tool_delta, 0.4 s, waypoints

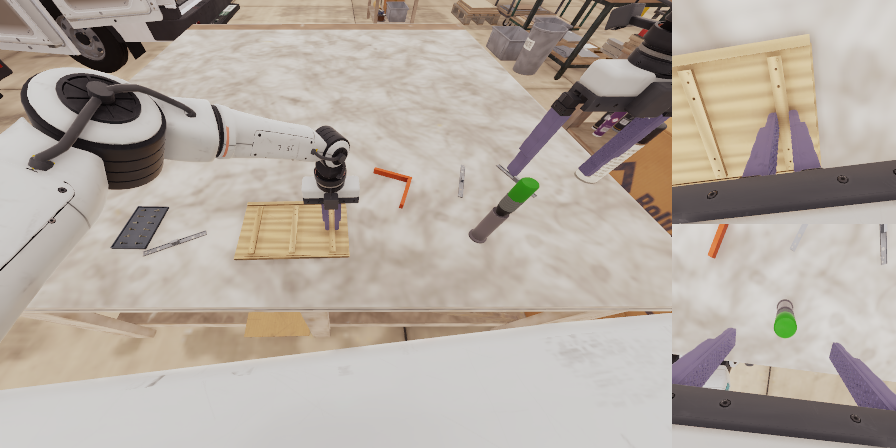R 407 286 326, 0 100 0, 100 0 -1, 128. L -11 526 360, 0 100 -1, 100 0 3, 15. Base. Camera 552, 0 82 57, 100 0 0

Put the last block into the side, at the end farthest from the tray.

R499500499500500500501 L500500502500500500515 B500500500
